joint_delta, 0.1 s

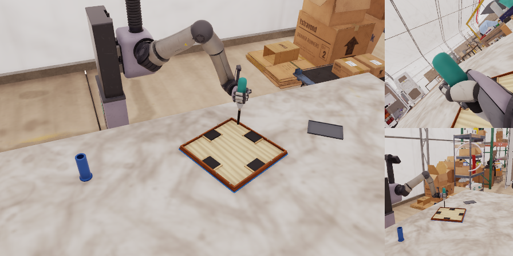R joints 138 33 -11 113 57 104 67, 390 -512 190, 52 -85 11, -86 -51 10, 0, tips 31 49 89, 16 28 64, 5 26 63, -7 23 59. Torso joints 644. Base. Camera -233 -1495 914, 28 74 -61, 94 -35 0

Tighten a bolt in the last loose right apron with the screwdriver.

R499458490505646517521500t498511493i500508477m500514484r500512483 B500500500
